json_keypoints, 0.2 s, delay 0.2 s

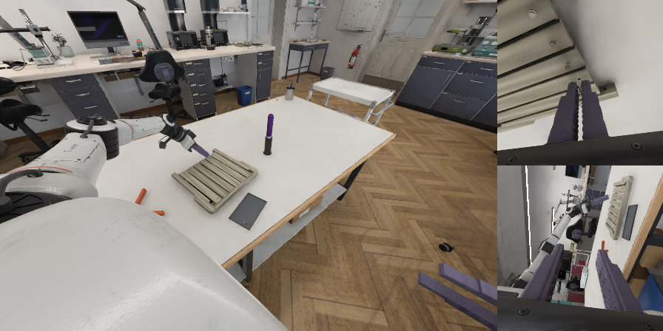R 433 -177 980, 0 100 0, 1 0 -100, 46. L 529 647 821, 52 -15 -84, 29 96 1, 6. Base. Head 38 42. Camera 135 52 1355, 58 46 -67, 62 -78 0
{"right": {"points": [432.9, -296.8, 979.7, 432.5, -176.7, 1012.6, 432.9, -176.8, 946.6]}, "left": {"points": [467.2, 664.8, 922.2, 533.0, 659.0, 821.1, 525.4, 634.0, 821.0]}, "base": [0.0, 0.0, 0.000], "head": [0.670, 0.736]}

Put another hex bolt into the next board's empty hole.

{"right": {"points": [433.0, -296.7, 979.7, 432.6, -176.7, 1012.6, 432.9, -176.8, 946.5]}, "left": {"points": [467.3, 664.7, 911.5, 532.7, 657.3, 810.5, 526.0, 635.2, 810.3]}, "head": [0.673, 0.736]}
